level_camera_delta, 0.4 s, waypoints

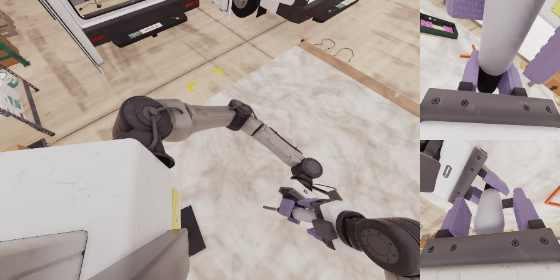R 281 443 -27, -11 98 16, 20 18 -96, 64. L 252 502 -28, -55 -1 -84, -79 -34 52, 29. Base. Camera 1578, 0 91 42, 100 0 0

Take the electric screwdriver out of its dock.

R500498501500500500460 L500499500500500500471 B500500500
